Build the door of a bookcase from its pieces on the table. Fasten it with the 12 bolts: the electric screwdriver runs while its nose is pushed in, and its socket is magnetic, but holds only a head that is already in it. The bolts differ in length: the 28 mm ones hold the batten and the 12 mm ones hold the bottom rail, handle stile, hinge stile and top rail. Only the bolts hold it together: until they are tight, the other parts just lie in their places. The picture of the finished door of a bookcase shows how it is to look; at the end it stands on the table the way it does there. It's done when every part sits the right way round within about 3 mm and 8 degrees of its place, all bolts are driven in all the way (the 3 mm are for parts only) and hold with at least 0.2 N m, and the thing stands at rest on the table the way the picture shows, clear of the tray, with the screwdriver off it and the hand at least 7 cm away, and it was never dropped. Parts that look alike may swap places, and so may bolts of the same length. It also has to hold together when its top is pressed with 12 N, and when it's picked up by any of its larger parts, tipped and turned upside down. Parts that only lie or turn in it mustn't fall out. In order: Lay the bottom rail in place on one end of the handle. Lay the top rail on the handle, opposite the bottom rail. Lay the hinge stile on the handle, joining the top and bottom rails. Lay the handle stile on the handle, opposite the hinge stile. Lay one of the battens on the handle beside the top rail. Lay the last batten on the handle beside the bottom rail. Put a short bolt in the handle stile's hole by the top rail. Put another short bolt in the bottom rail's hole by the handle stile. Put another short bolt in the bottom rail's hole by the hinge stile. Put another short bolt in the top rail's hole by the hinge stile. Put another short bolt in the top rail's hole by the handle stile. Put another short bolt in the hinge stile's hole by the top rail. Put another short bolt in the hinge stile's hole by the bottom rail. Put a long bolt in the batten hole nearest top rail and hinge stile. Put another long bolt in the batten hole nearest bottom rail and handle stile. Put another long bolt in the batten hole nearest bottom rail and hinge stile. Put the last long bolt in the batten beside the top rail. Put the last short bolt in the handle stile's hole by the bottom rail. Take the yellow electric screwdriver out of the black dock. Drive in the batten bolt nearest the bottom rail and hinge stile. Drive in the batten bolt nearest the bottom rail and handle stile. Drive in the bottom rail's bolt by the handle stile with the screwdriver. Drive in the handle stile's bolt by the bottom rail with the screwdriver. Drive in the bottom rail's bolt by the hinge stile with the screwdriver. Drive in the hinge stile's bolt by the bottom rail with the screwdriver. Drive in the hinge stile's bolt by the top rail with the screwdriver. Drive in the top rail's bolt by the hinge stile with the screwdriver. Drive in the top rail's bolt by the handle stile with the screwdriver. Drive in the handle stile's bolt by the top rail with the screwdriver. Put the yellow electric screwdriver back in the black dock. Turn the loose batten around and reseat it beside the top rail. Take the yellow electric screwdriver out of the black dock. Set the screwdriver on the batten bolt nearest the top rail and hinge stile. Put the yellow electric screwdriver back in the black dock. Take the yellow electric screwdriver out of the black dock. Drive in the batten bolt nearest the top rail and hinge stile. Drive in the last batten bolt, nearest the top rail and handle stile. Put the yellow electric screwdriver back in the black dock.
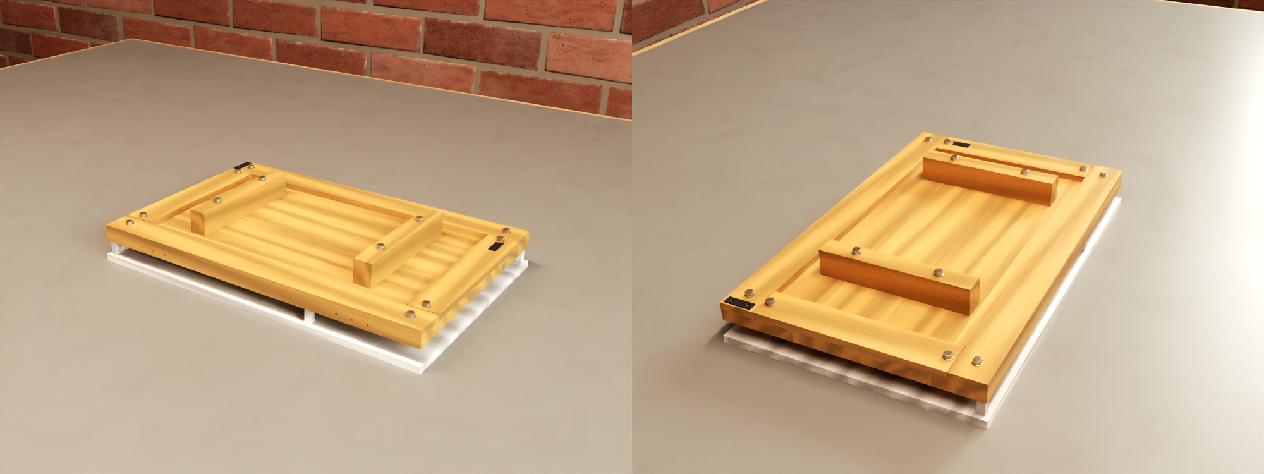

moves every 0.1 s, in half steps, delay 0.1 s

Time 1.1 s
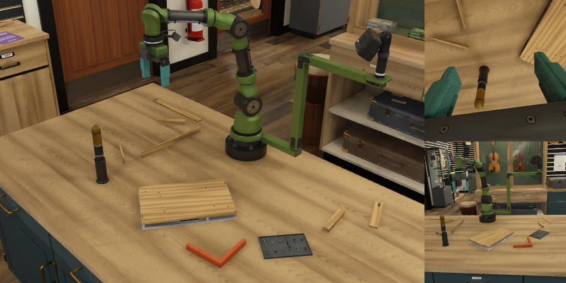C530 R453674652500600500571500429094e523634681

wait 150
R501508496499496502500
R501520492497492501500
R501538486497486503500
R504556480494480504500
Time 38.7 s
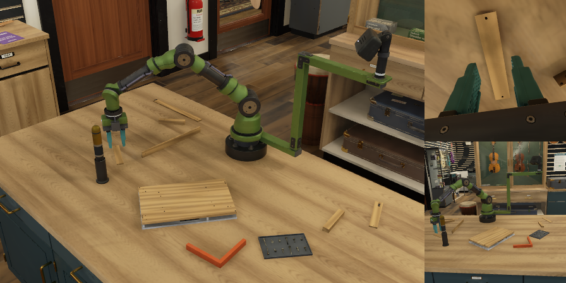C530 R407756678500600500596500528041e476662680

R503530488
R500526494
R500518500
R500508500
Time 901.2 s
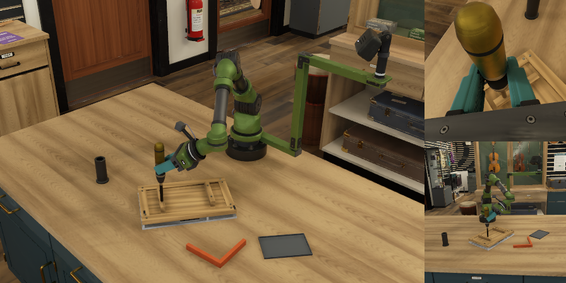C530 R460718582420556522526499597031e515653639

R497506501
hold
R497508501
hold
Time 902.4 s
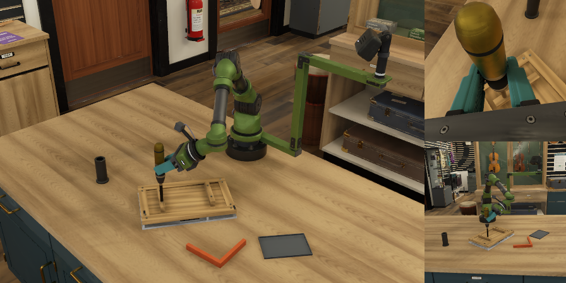C530 R460718582420556522526499597031e515653639

hold
hold
R498508499
hold
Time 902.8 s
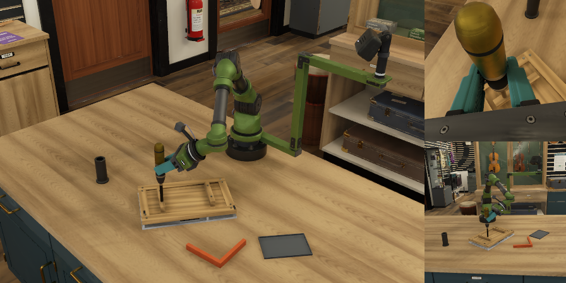C530 R460719582420556522526499597031e515653639

hold
R499508502
hold
hold
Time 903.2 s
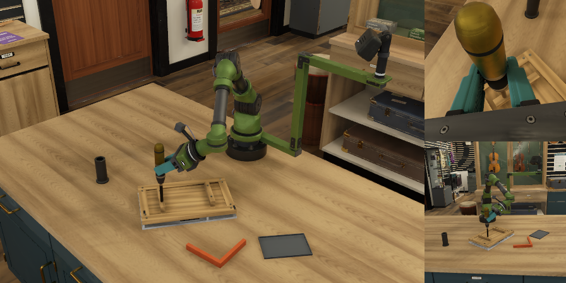C530 R460719582420556522526499597031e515653639

hold
R497508501
hold
hold
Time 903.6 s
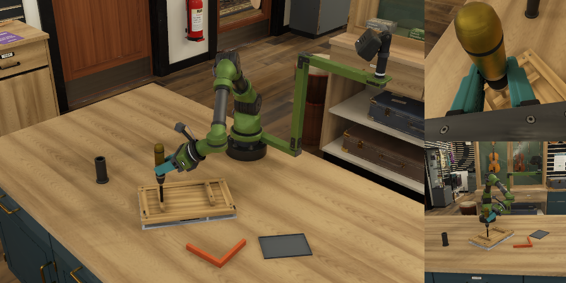C530 R460719582420556522526499597031e515653639

hold
hold
R497508501
hold
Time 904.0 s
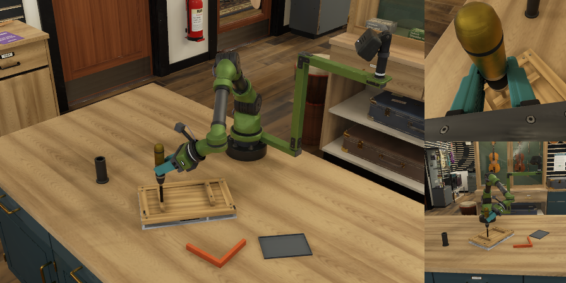C530 R460719582420556522526499597031e515653639

R499508502
hold
hold
R497508501
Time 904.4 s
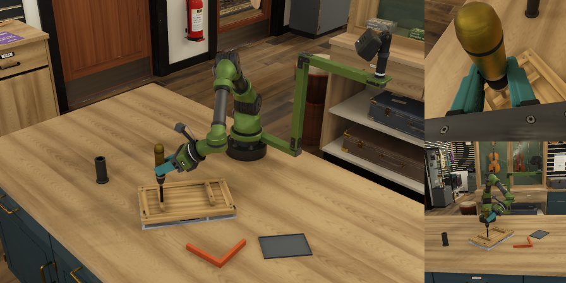C530 R460719582420556522526499597031e515653639

hold
hold
hold
R498508499
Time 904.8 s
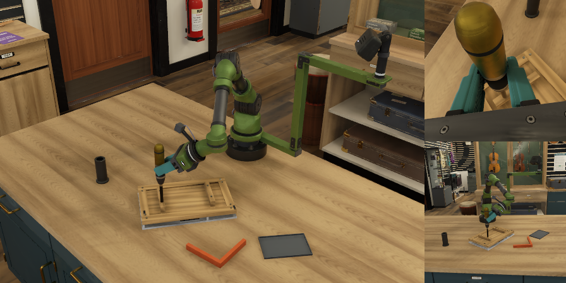C530 R460719582420556522526499597031e515653639

hold
R499508502
R499508502
R497508501
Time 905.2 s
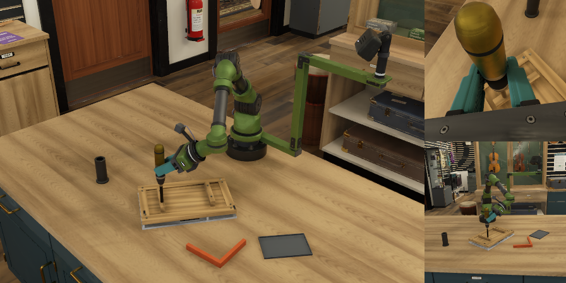C530 R460720582420556522526499597031e515653639

hold
hold
hold
R499508502
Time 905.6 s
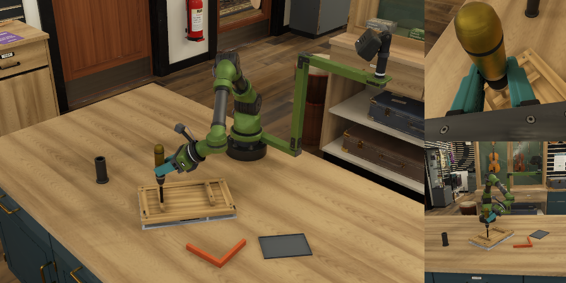C530 R460720582420556522526499597031e515653639

hold
R497508501
R497508501
hold
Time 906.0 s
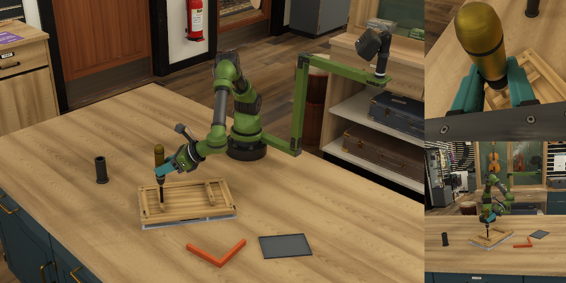C530 R460720582420556522526499597031e515653639

hold
hold
hold
hold
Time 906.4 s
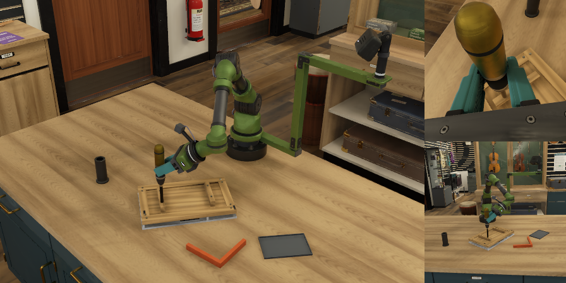C530 R460720582420556522526499597031e515653639

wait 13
R497506501
R497500501500498500500
R497498501500496500500
R497498501500494500500
R500498500499494502500
R500496500501496503500
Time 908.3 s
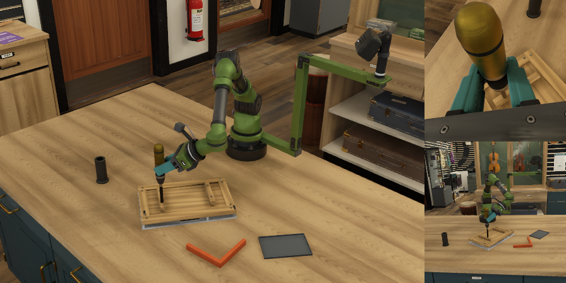C530 R460719582420557520523499597031e515652640

R500494500502496501500
R497492501502496501500
R499492502501500503500
R500494500501504503500
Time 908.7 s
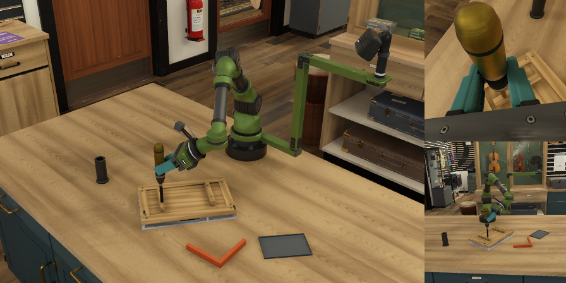C530 R459718582419557517520499598031e515651641

R501492498
R500490500
R500490500
R500490500
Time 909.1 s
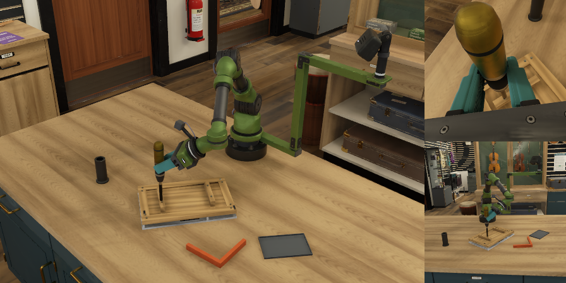C530 R459717582419556519522499598031e515651641

R497492503
R491496507
R490500509
R493500506
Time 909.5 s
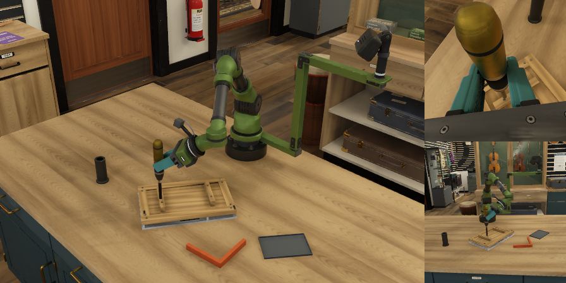C530 R458716583419556519522499598031e515651642

R497498503
hold
hold
hold
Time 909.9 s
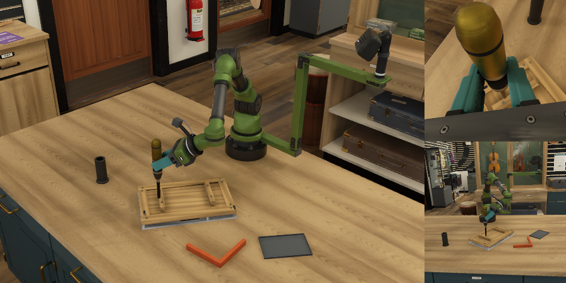C530 R457716584419556519522499598031e515650643

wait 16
R499498502
R493496508e489496511
R481494516
R467488528
R454484540
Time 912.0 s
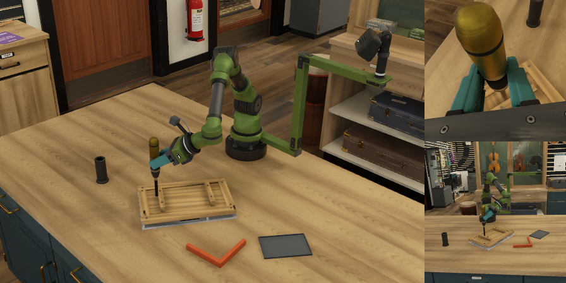C530 R455715586419556519522499598031e513650644

R439480551500502500500
R430480556
R427478559500502500500
R429478560500502500500
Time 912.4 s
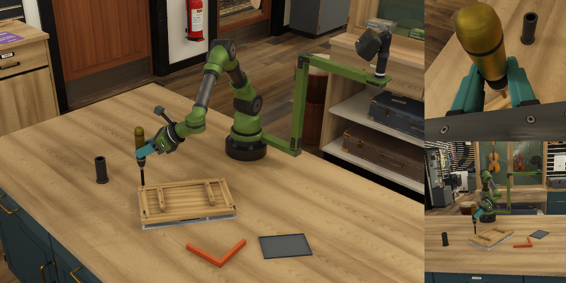C530 R441711598419556520523499597031e511646652

R429476560
R429476560500502500500
R429478560
R429476560499502502500
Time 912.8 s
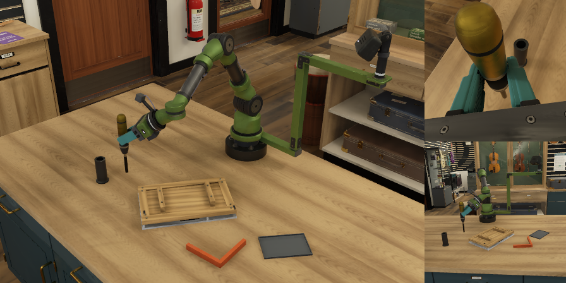C530 R426707611420557521524499597031e509643659

R429478560
R429478558
R430480556500502500500
R436484552e475506520
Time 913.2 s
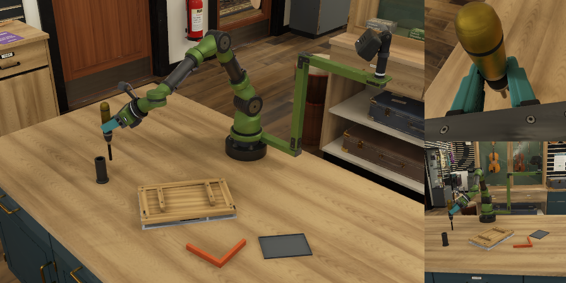C530 R410702624420556521525499597031e506643664

R449496542
R464504531
R480512518
R490514509
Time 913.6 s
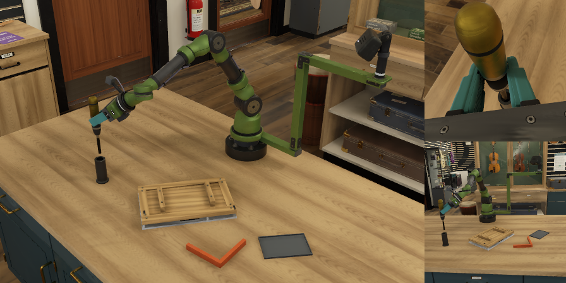C530 R400702632420557522526499597031e501644668

hold
R500502500502502501500
hold
hold
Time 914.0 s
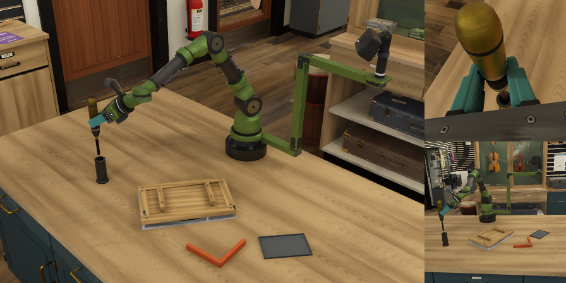C530 R399704632420556523526499596031e500644667

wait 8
R500500500
R502504501
R502512501
R503520499
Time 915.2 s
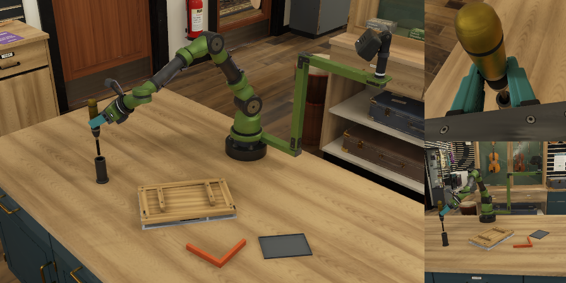C530 R399705632420556523527499596031e500645667

R501530498
R501540498
R501548498
R501550498
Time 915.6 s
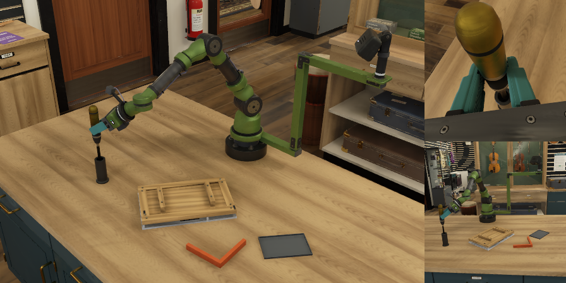C530 R399712632420556523527499596031e498646666

R500548500
R501548503
R502542501
R501534498
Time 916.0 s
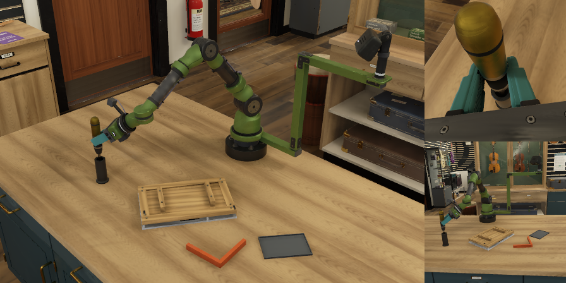C530 R400723632420556523526499596031e495649663

R500528500
R500522500
R500514500
R500510500
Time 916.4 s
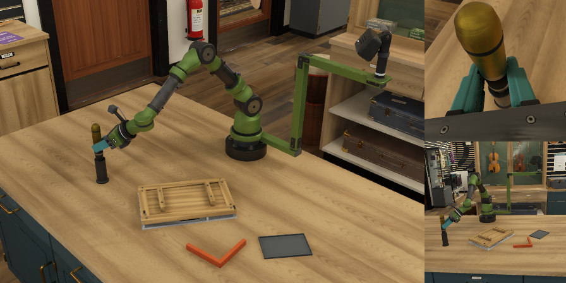C530 R399729632420556523527499596031e493651661

R500508500
hold
hold
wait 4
R499500502499500502519
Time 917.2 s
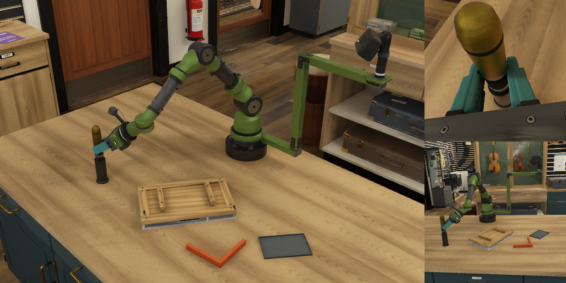C530 R400730632420556523526499596031e492652660

hold
R499500502500500500500
hold
hold
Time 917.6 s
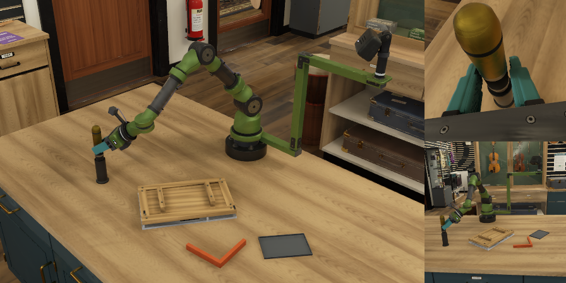C530 R399730632420556522527499596044e492652661

hold
R503500497
R510500497
R519498495500500500505
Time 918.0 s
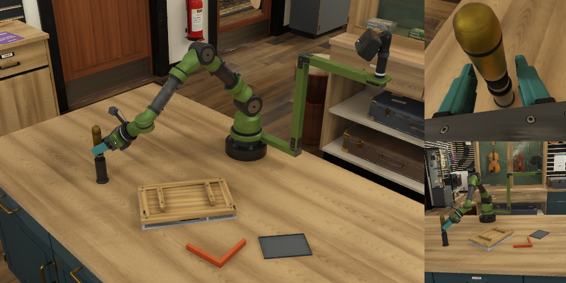C530 R400730632420556522526499596050e493652661

R532496491
R542490487500500500516
R552478484
R555468486500500500516
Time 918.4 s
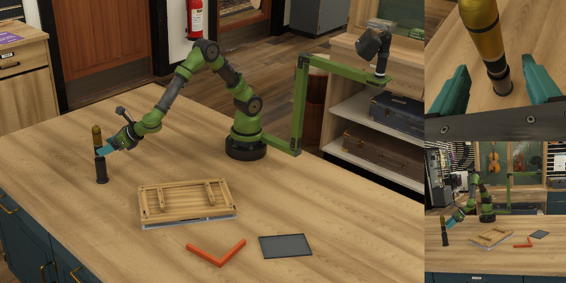C530 R407728630420556522526499596066e496649660

R550456488e536474519
R542450491500500500514
R535452493
R525464493
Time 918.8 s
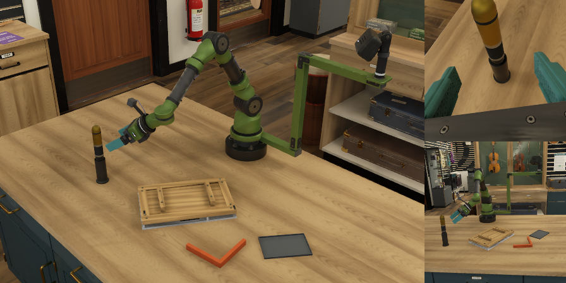C530 R418719627420556522526499597094e504644664

R512482496
hold
hold
hold
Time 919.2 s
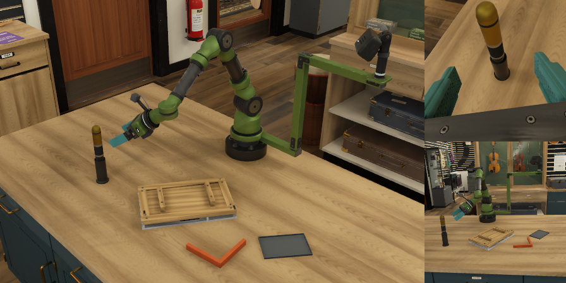C530 R420715627420556522526499597094e508642665

hold
hold
hold
hold
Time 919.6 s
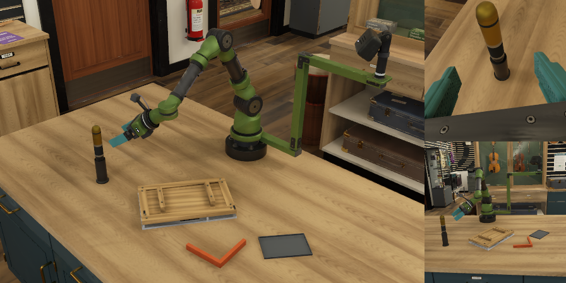C530 R420715627420556522526499597094e508642665

hold
hold
hold
hold
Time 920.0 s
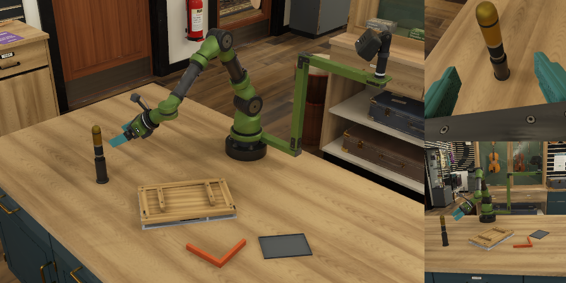C530 R420715627420556522526499597094e508642665

done
